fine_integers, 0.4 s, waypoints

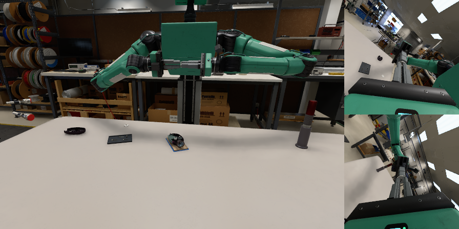R 435 -19 1115, 0 100 1, 24 -1 97, 10. L 435 13 1115, 0 -100 -1, -84 0 55, 4. Base. Camera 1291 103 1170, -93 -16 -33, -17 99 0
43459,-1923,111501,-2568,-20811,-20981,1010,43465,1276,111454,14349,-7779,7732,385,0,0,0

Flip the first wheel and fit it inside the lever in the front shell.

43488,-1494,111424,-2574,-20811,-20977,1010,43455,1272,111459,14350,-7780,7730,0,-10,6,3
